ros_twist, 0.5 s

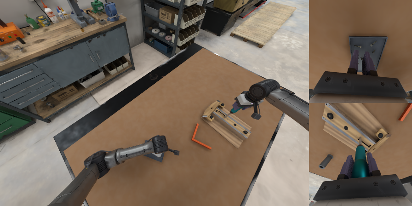R 516 -501 223, 2 -8 -100, -1 100 -8, 34. L 305 -27 42, 0 0 -100, -88 47 0, 14. Base. Head 0 60. Camera 226 0 765, 50 0 -87, 0 -100 0

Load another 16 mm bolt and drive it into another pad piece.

right_twist: {linear: {x: 0.005, y: 0.081, z: -0.011}, angular: {x: -0.46, y: 0.02, z: -0.01}}
right_gripper: {position: 0.000}
left_twist: {linear: {x: 0.000, y: 0.000, z: 0.000}, angular: {x: 0.00, y: 0.00, z: 0.00}}
left_gripper: {position: 0.014}
cmd_vel: {linear: {x: 0.000, y: 0.000}, angular: {z: 0.000}}
head: {pan: 0.00, tilt: 0.00}
